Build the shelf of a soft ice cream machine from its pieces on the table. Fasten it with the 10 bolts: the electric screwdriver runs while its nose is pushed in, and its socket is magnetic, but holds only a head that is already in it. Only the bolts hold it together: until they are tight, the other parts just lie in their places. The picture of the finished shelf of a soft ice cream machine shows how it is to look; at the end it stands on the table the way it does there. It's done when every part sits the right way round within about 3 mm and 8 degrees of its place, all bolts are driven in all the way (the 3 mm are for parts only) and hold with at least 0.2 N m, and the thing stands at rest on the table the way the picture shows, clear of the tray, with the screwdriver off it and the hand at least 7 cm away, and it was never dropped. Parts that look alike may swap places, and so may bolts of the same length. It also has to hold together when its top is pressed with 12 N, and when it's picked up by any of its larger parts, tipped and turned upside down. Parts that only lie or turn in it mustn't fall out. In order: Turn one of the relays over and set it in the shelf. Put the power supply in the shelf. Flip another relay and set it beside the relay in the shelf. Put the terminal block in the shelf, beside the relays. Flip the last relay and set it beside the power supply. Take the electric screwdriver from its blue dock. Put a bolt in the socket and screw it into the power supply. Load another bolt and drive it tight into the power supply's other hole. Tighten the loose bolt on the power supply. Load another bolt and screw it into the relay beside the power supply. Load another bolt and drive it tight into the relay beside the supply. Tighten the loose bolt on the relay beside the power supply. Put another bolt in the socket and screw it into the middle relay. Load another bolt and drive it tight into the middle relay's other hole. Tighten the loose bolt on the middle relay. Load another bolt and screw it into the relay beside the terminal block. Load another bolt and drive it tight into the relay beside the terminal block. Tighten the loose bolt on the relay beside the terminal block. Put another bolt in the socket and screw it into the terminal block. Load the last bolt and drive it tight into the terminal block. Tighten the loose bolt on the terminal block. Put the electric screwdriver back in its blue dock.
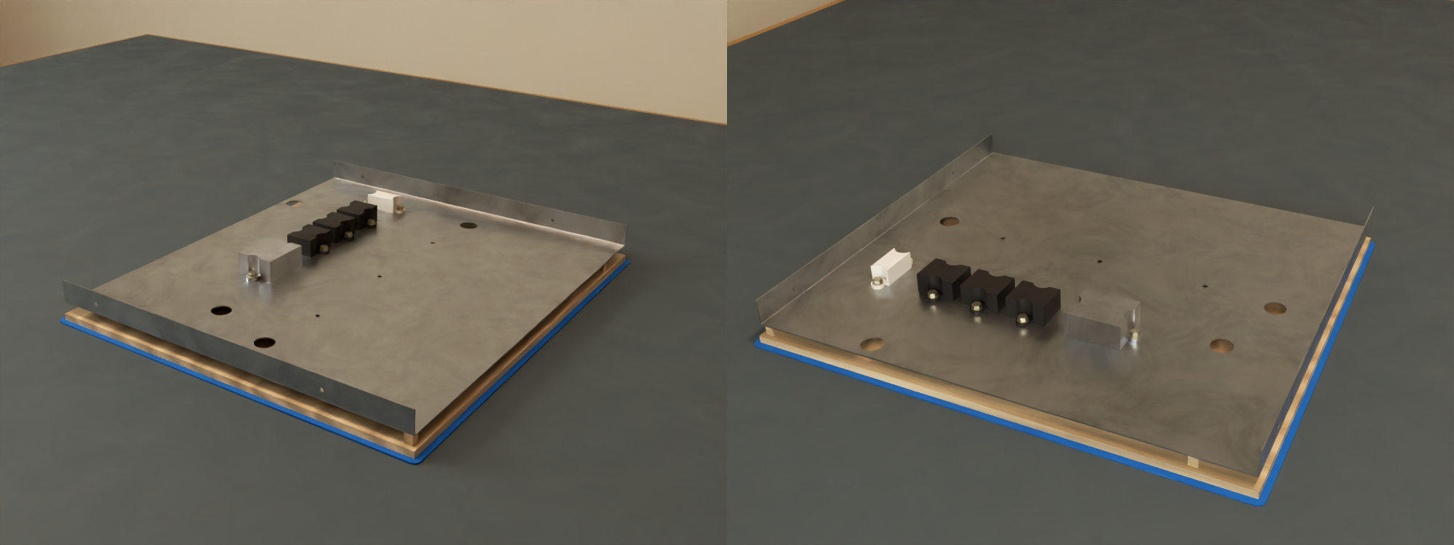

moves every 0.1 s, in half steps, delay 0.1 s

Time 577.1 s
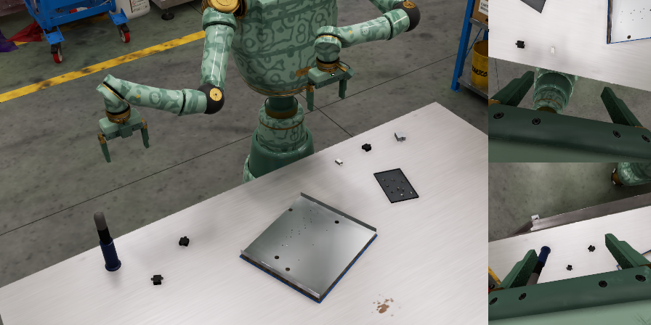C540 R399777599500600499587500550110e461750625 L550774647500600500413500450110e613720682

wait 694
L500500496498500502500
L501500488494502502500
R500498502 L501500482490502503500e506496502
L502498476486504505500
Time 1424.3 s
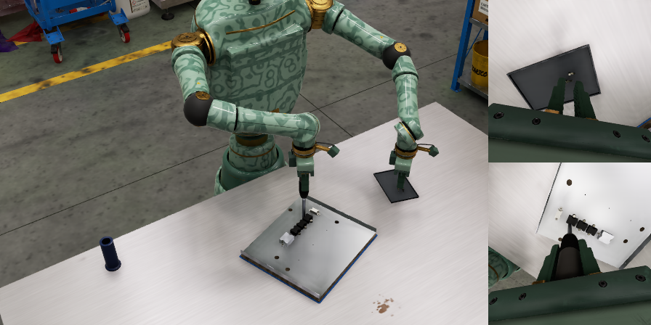C540 R529806587501600501500501400029e458733589 L610838618500600500467499406015e611757686

R498508500 L498502500
R498508500 L496508502
R498510500 L492512501
L492516501500498498500
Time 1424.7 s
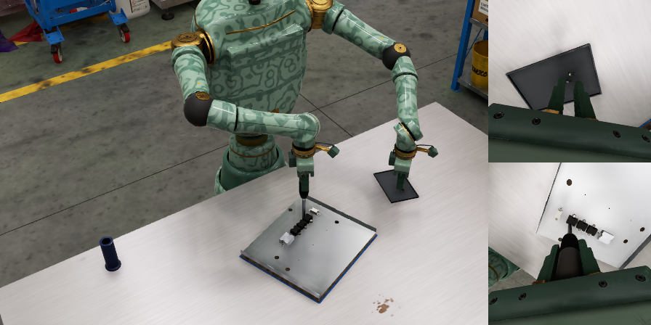C540 R529806587501600501500501400029e458734589 L610839618500600500467499406015e611758686

L494516502
L496514500
L498510500
R498510500 L498508502
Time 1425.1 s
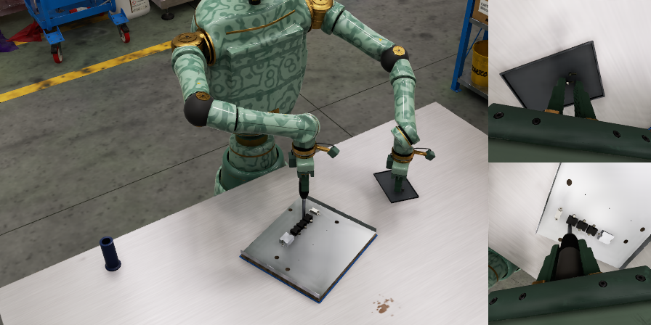C540 R529806587501600501500501400029e458734589 L608843619501600500467500405015e610760686

L498506502
hold
hold
L500500498500500500497
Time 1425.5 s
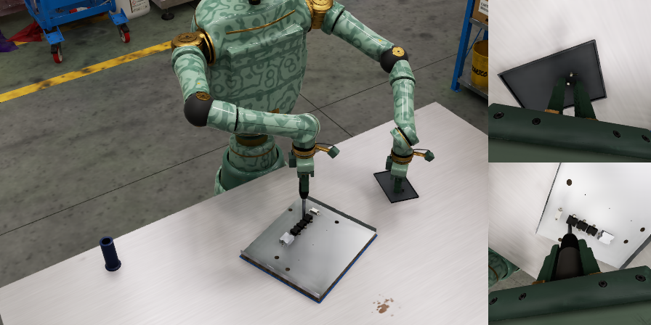C540 R529807587501600501500501400029e458734589 L608844619500600500467500405015e610760686

hold
hold
R498510500
L500498500500500500497
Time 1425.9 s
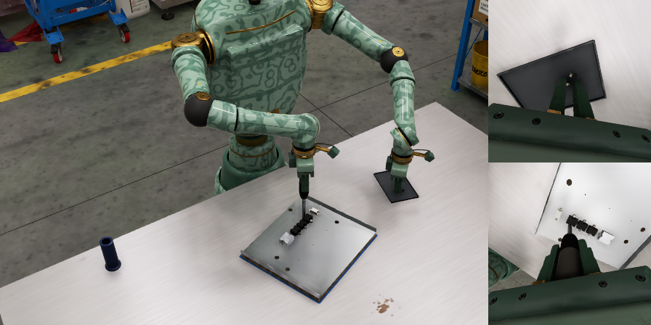C540 R529807587501600501500501400029e458734589 L608844619500600500467500405013e609761685

hold
hold
L500500500
hold
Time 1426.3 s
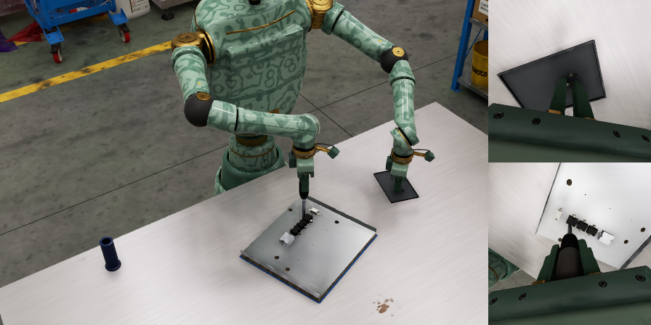C540 R529807587501600501500501400029e458734589 L608844619500600500467500405012e609760686

hold
hold
R498510498
hold
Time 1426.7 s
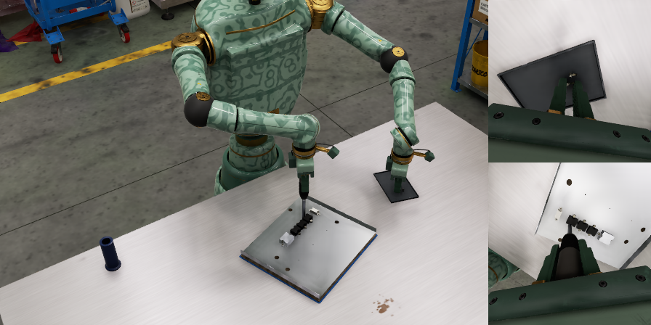C540 R529807587501600501500501400029e458734589 L608844619500600500467500405012e609760686

L500492500500498500500
L500484502500492500500
L495484508500472500500
R498510500 L489492515500448500500
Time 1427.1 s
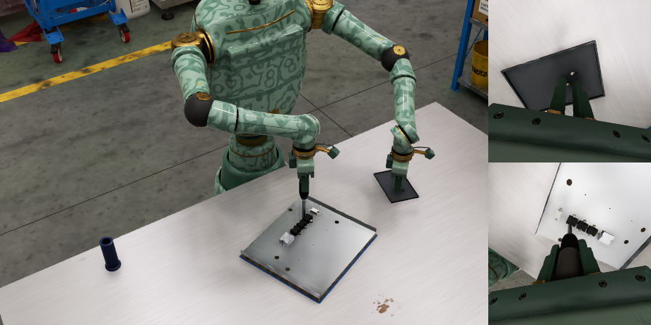C540 R529807587501600501500501400029e458734589 L608842619501600499473500404012e610760686

L489500519500438500500
L489506519502440502500
L491512511500460502500
L496514504500484500504
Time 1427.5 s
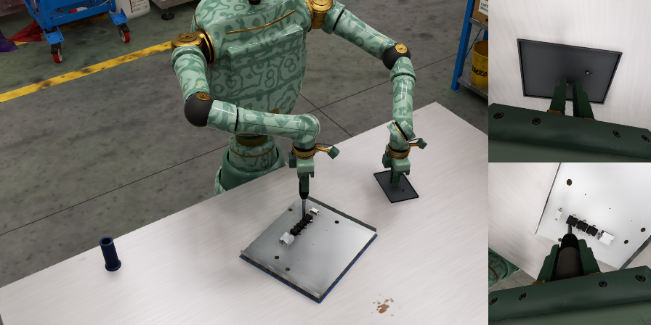C540 R529807587501600501500501400029e458734589 L606842623500600500516500401012e612760690

L500510502
L500504500
L500502500500500500500
hold
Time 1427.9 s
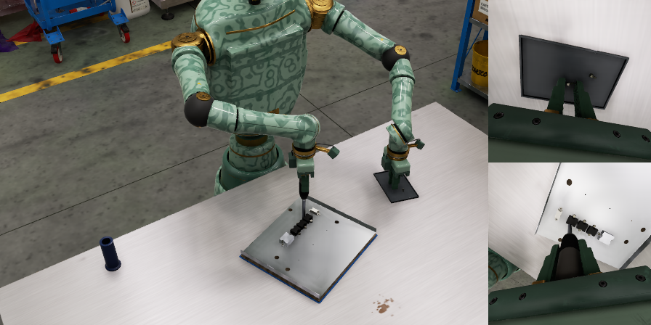C540 R529807587501600501500501400029e458734589 L606844624500600500519500402016e612762690

hold
hold
L500492500500504500500
L500482498500508500497
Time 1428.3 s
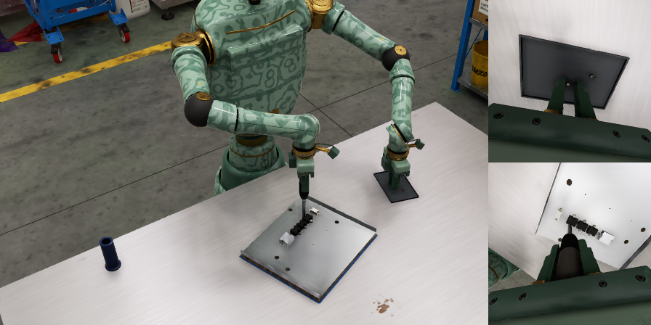C540 R529807587501600501500501400029e458734589 L605844624500600500519500402016e612762690

L502482498500528500508
L502488496500554500497
L502492494500570500500
L502494494500574500500
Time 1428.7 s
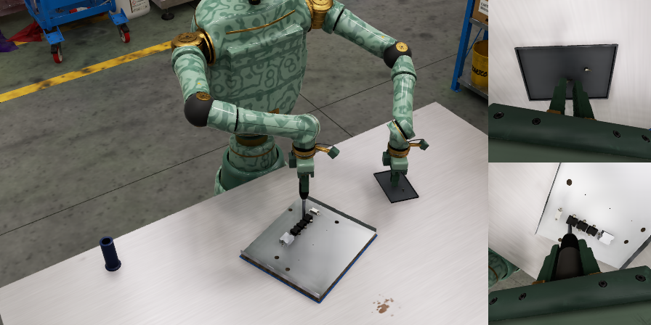C540 R529807587501600501500501400029e458734589 L606841623500600499490499401010e613759690

L504496496500574500500
L504496496500576500500
L502496496502574500500
L502496494500574500500
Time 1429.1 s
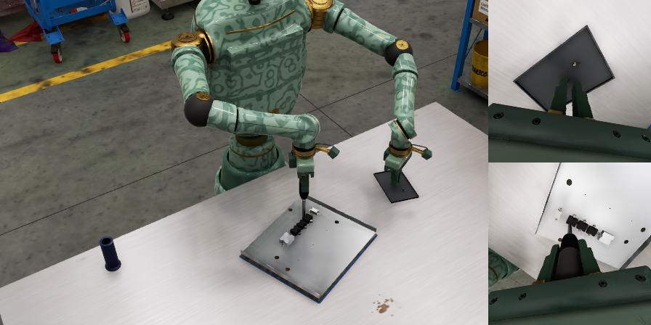C540 R529807587501600501500501400029e458734589 L607840622500600499437500422010e613756689

L504498496500562500500
L504498498500544500500
L502498498500526500500
hold
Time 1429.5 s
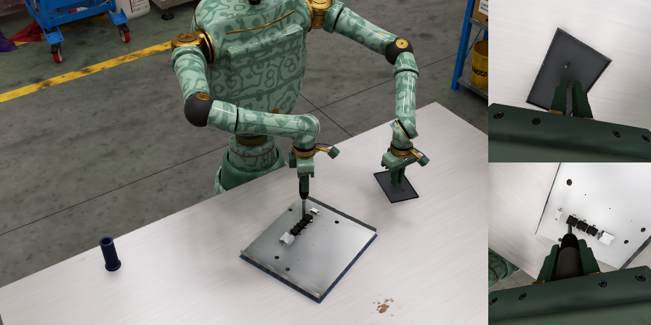C540 R529807587501600501500501400029e458734589 L607839621500600499411500454010e613754687

hold
hold
hold
hold
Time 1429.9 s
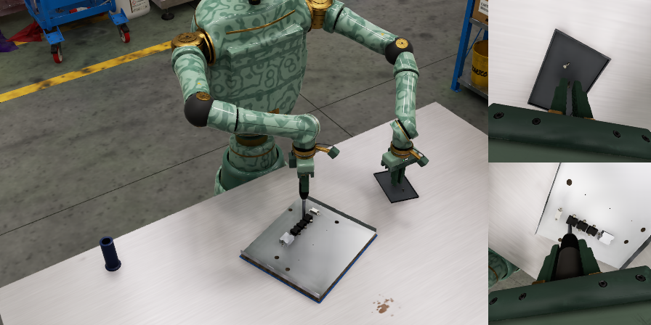C540 R529807587501600501500501400029e458734589 L607839621500600500410500456010e613754687

hold
hold
R498502498
R498494498
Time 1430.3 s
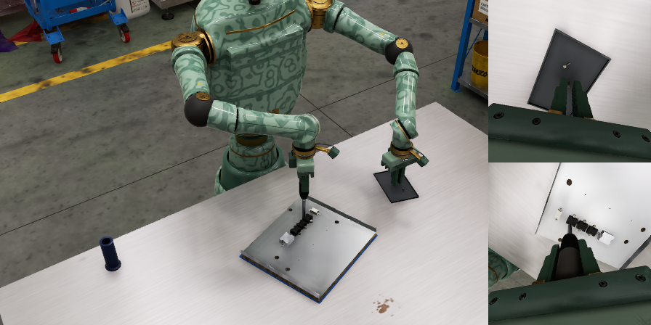C540 R529807587501600501500501400029e458734589 L607839621500600500410500456010e613754687

R498478498
R498464500
R511462493
R525480484
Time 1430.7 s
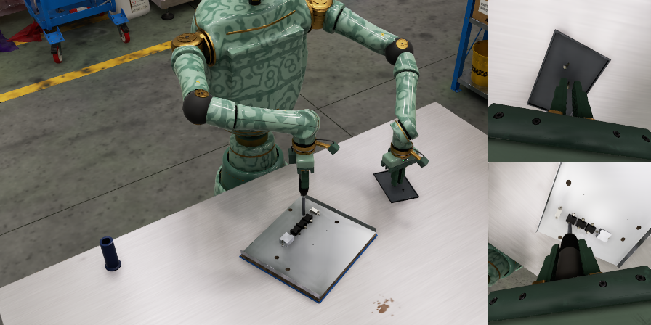C540 R529802587501600500500500400029e458731589 L607839621500600500410500456010e613754687

R529494482
R521502485
R511502491498502500500
hold
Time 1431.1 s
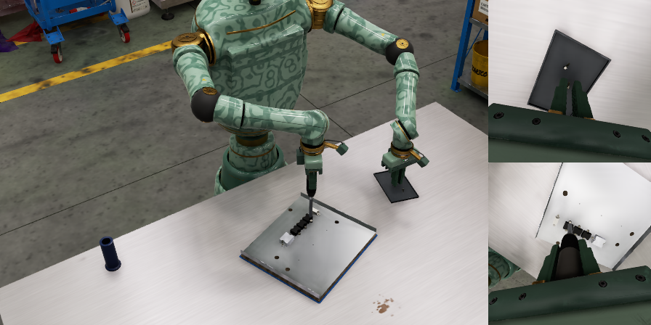C540 R534801583500600500499500400029e463731590 L608839621500600500410500456010e613754687

hold
hold
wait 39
R500500502
R500504502
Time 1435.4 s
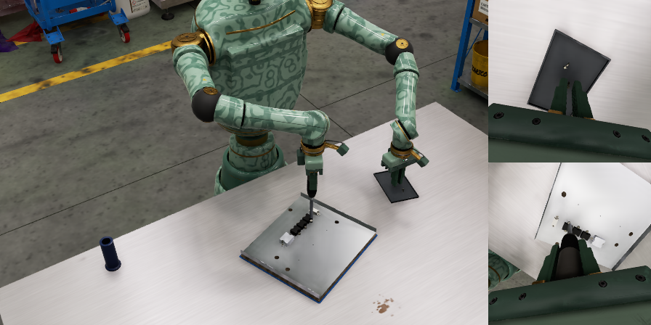C540 R534801583500600500499500400029e464731590 L607839621500600500410500456010e613754687

R500508504
R498508504
R498506502
R498506500
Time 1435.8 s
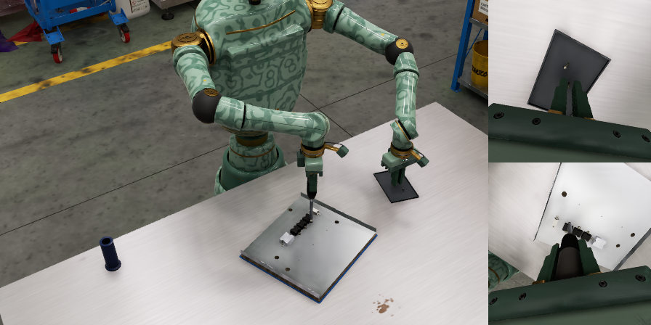C540 R534803583500600500499500400029e464732590 L607839621500600500410500456010e613754687

R500506500
R500498500
hold
R498498502
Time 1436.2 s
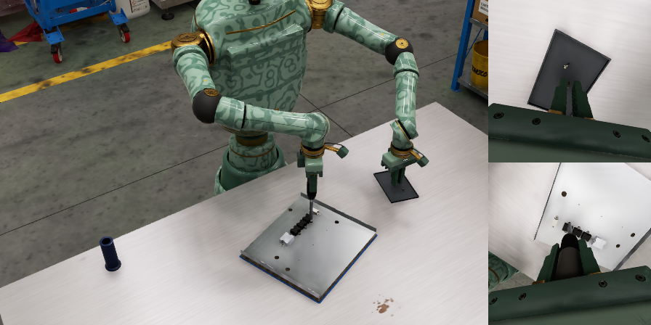C540 R534803583500600500499500400029e464732590 L607839621500600500410500456010e613754687

hold
R500496502
hold
hold
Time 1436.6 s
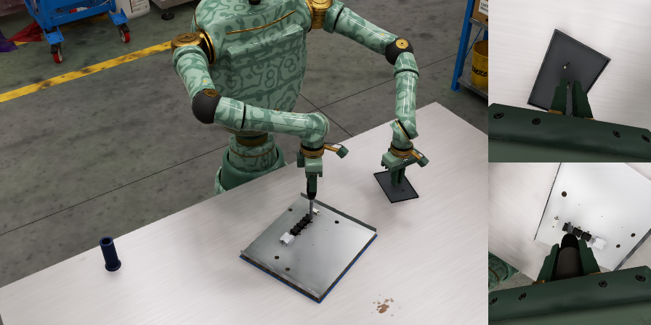C540 R534803583501600500499500400029e464732590 L607839621500600500410500456010e613754687

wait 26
R500498502
R500502502
R500504502
R500506502
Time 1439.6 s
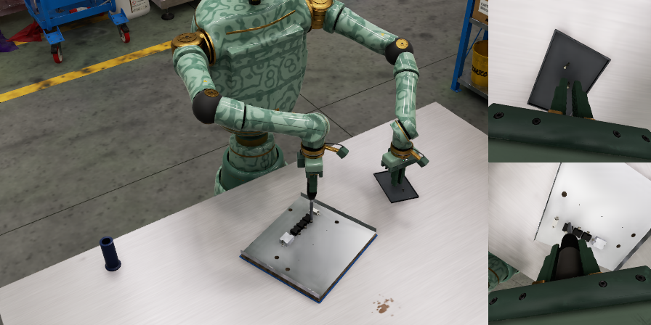C540 R534804583500600500499500400029e464732590 L607839621500600500410500456010e613754687

R498504502
R498502502
R500498502
R500498500
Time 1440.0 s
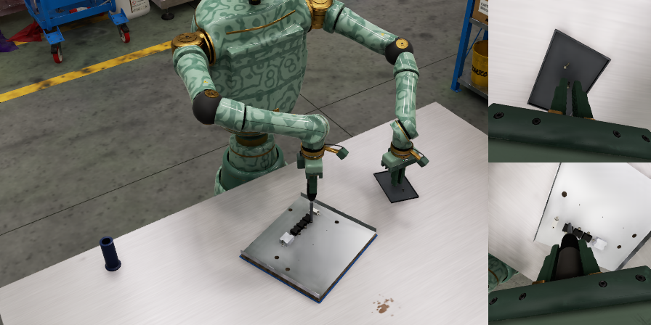C540 R534805583501600500499500400029e464733590 L607839621500600500410500456010e613754687

hold
hold
hold
hold
